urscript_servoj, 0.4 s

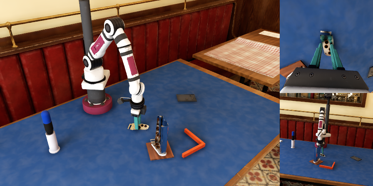R joints 41 37 120 6 36 -52, 254 -181 27, -1 18 -98, 21 96 17, 26. Camera 354 -1134 804, -8 85 -52, 100 9 0
servoj([0.7233, 0.6413, 2.1018, 0.0999, 0.6226, -0.9024])
rq_move(172)

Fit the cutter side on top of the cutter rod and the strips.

servoj([0.7200, 0.6629, 2.1035, 0.1191, 0.5950, -0.9047])
